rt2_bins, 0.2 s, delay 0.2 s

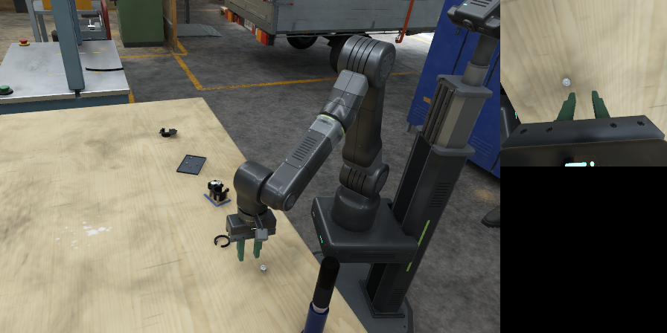R 437 286 804, 0 0 -100, 97 26 0, 30. Base. Camera 513 942 1488, -8 -84 -54, -100 5 6

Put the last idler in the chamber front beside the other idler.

0 122 130 127 128 128 125 184 128 128 128
